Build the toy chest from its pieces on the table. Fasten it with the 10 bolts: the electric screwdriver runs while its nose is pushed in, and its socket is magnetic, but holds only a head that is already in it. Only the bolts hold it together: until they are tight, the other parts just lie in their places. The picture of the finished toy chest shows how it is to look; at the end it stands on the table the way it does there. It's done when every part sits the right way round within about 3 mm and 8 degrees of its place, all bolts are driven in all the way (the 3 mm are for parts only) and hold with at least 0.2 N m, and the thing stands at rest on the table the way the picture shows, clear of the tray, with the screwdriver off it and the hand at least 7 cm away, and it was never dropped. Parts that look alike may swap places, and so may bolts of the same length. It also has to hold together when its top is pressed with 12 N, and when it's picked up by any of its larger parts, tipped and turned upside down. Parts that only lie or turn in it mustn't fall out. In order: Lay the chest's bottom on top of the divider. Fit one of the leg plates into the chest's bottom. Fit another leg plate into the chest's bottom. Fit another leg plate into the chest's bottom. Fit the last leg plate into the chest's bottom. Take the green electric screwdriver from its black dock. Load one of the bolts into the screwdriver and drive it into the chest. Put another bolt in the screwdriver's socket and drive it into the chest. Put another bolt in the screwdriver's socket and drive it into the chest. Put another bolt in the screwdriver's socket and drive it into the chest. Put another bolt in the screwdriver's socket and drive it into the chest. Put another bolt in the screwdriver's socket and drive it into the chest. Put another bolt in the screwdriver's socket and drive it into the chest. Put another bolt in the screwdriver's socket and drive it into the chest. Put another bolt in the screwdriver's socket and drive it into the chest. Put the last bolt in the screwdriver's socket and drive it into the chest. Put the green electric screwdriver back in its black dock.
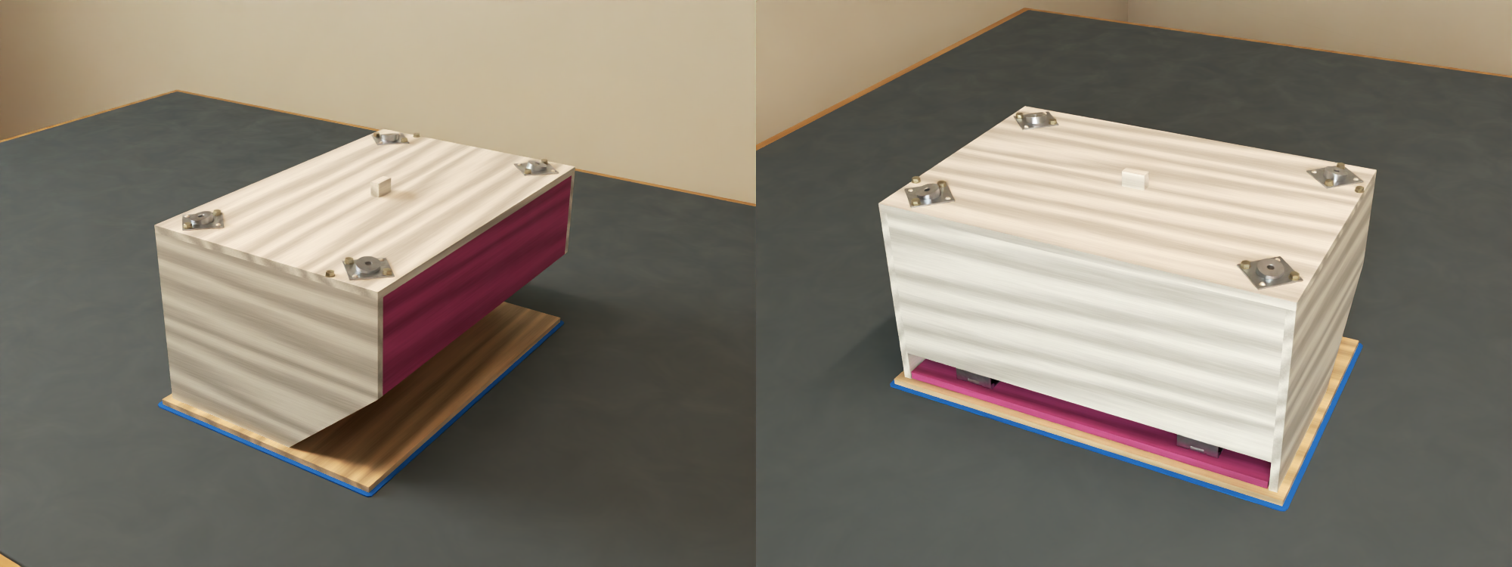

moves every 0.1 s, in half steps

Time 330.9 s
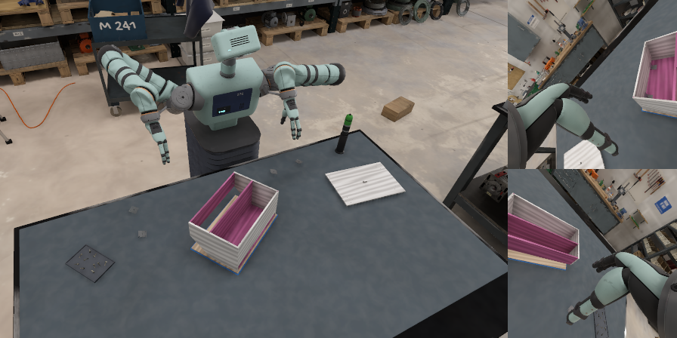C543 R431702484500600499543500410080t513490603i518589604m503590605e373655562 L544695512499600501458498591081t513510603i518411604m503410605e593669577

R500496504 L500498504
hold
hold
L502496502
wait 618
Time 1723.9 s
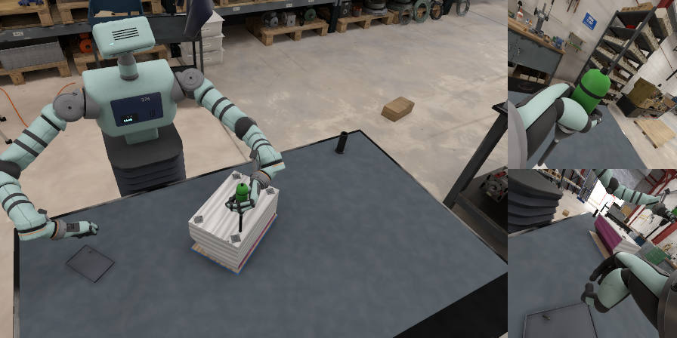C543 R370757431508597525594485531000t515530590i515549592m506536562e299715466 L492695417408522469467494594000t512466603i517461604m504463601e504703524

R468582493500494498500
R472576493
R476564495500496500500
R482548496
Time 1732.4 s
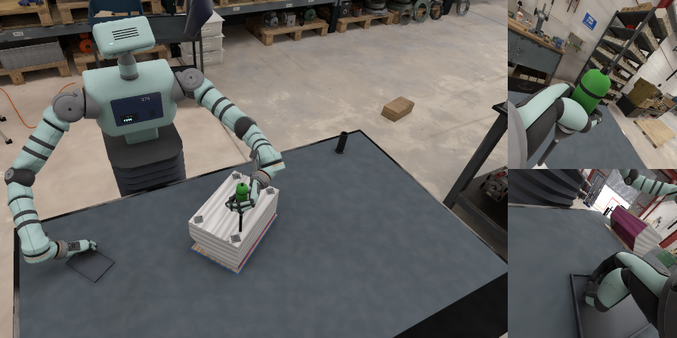C543 R361785433508596525592483536000t515531589i515548591m506536562e303728471 L492695418407522469467494594000t512466603i517461604m504463601e503703524

Rt500505498i501494497
Rt500503500i501497499m500500497
Rt500503499i501497499m500500497
hold
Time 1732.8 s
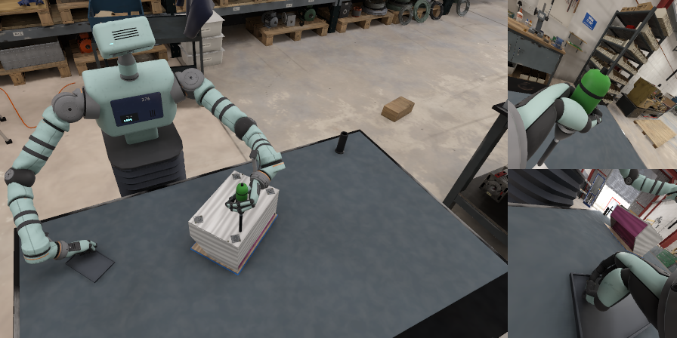C543 R361785433508596525592483536000t516533589i516545590m506536558e303728471 L492695417407522469467494594000t512466603i517461604m504463601e503703524

Rt499504499i500497499m500500497
Rt500504499
Rm500500497
Rt500504499i501496498
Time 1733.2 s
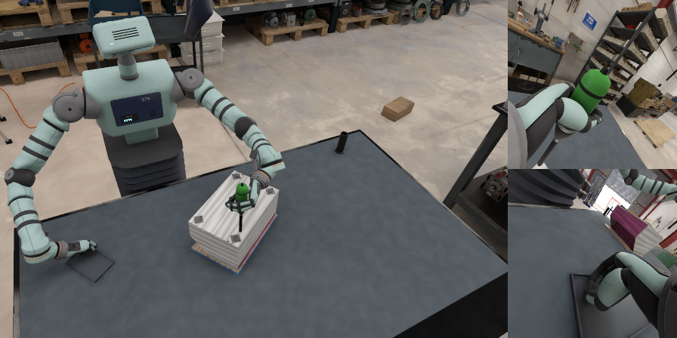C543 R361785433508596525592483536000t515534589i516545590m506536555e303728471 L492695417407522469467494594000t512466603i517461604m504463601e503703524

hold
Rm500501499
Rm500501499
hold
Rm500501499
hold
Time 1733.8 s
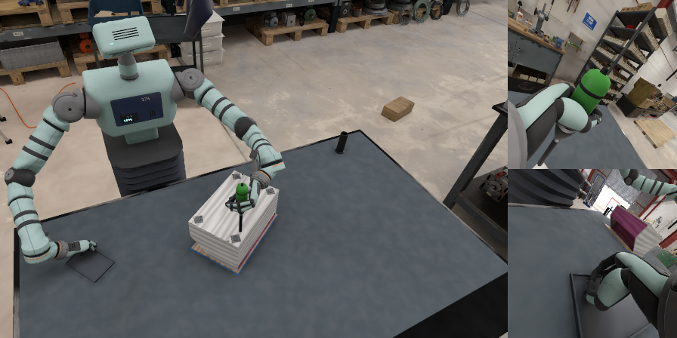C543 R361785433508596525592483536000t516534589i517545591m506537553e303728471 L492695417407522469467494594000t512466603i517461604m504463601e503703524

R502498504
R502496502500502500500
R500494498500506502500t500505498
R500490494498510504500
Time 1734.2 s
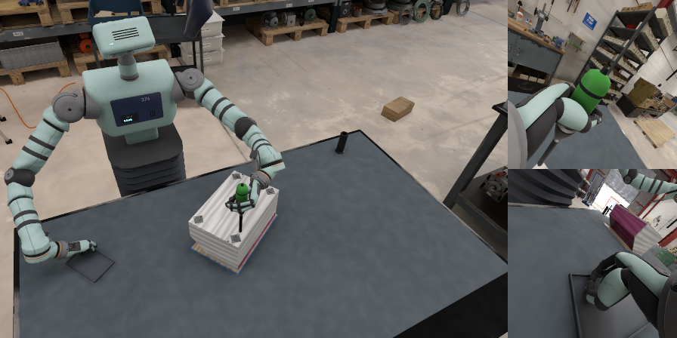C543 R362785433507596525593484534000t515534589i517545591m506538553e303728471 L492695417407522469467494594000t512466603i517461604m504463601e503703524

R502490488496516506500i500495498
R502492484496524510500
R502494482496528512500
R502496482496530510500
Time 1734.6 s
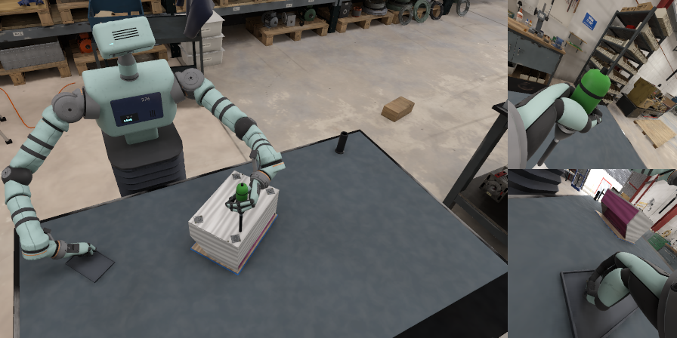C543 R362784430505597522597490521000t515534590i516545591m506538553e301726472 L492695417407522469467494594000t512466603i517461604m504463601e504703524

R500496486498532508500t501505497
R500498490500534506500
R500498492500534504500
R500498494498534504500
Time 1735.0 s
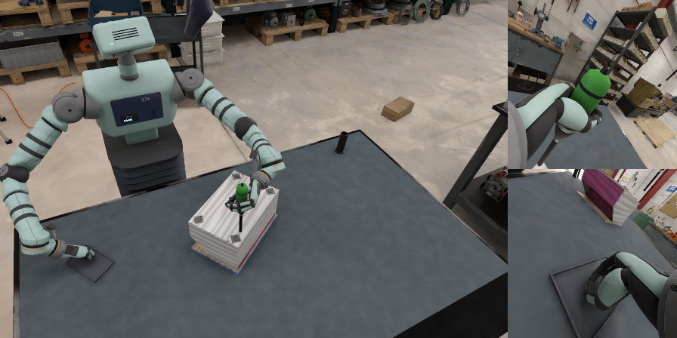C543 R362784426505598521600497494000t515534590i516545591m506538553e297726474 L492695417407522469467494594000t512466603i517461604m504463601e503703524

R500496494498536504500
R500498496500536502500
R500498496500536502500
R498498498500536502500e488502516
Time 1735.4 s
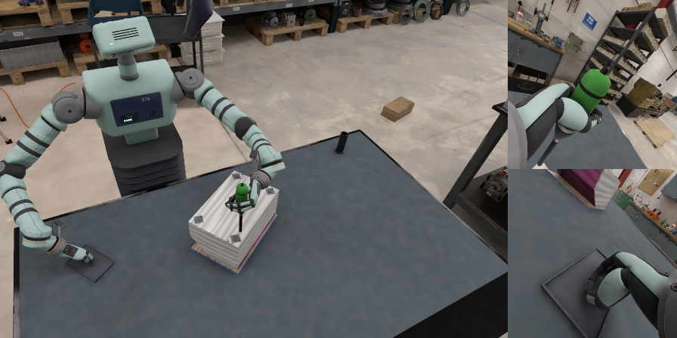C543 R363785424507598519595499470000t515534590i516545591m506538553e293725477 L492695417407522469467494594000t512466603i517461604m504463601e503703524

R498498500500536500500
R500498502500536500500
R498498504500536500500
R500496502498536500500
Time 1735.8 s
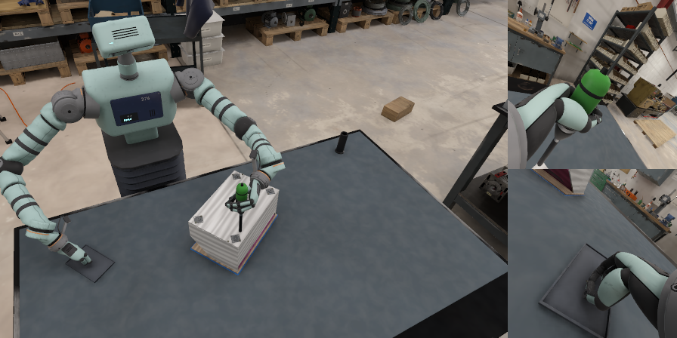C543 R362785423512598517581500442000t515534590i516545591m506538553e289724481 L492695417407522469467494594000t512466603i517461604m504463601e503703524

R500496502498536500500
R500496504500536500500
R498498504500536500500
R498498504500536500500
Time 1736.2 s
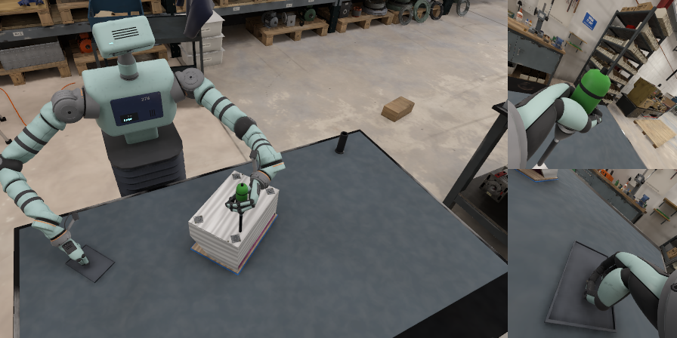C543 R362785423515598513565500424000t515534590i516544591m506538553e287725484 L492695417407522469467494594000t512466603i517461604m504463601e503703524

R500496504500536500500
R500498504498536500500
R500498502498536500500
R498498502500538500500
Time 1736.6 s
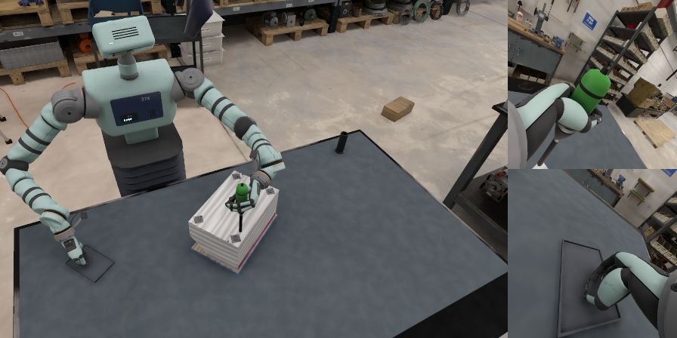C543 R362785423519598507538499408000t515534590i516544591m506538553e289731490 L492695417407522469467494594000t512466603i517461604m504463601e503703524

R498496504500538500500t501505497
R500496504500536500500
R500498504500536500500
R500498504498536502500
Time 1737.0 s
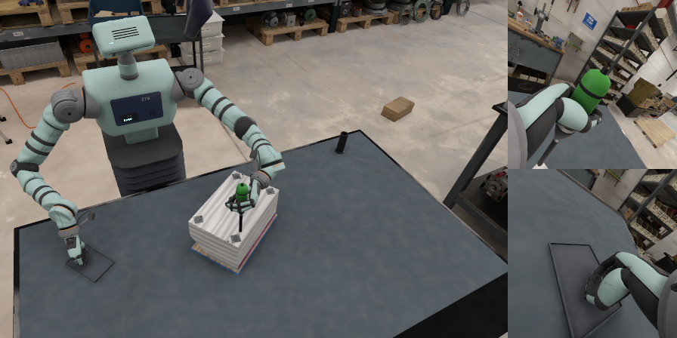C543 R362785423520598502511500401000t515534590i516544591m506538553e293739495 L492695417407522469467494594000t512466603i517461604m504463601e503703524

R500498504498536502500i501496498
R500498504500536500500
R500498504500536500500 Lt507481491
R502498504500536502500
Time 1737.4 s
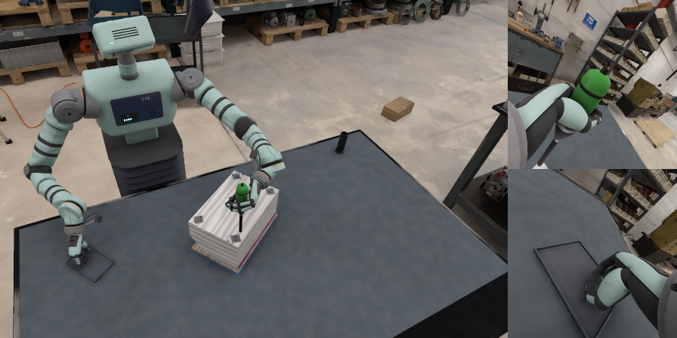C543 R362785423520598496483499401000t515534590i516544591m506538553e301747499 L492695417407522469467494594000t512466603i517461604m504463601e503703524

R502496502500536502500
R500496502500536500500t501506497 Lt507481492
R500498502498536500500
R502498502498536502500
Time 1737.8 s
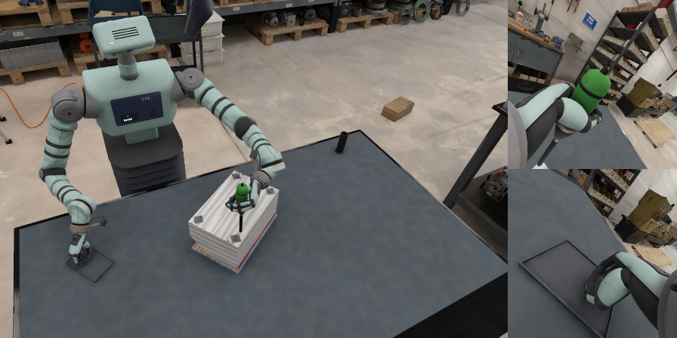C543 R361785423518598490456499410000t515534590i516544591m506538553e312753503 L492695417407522469467494594000t512465602i517461604m504463601e503703524

R502498504500536502500
R502496504500536500500
R500498504500532500500
R500498502500526502500
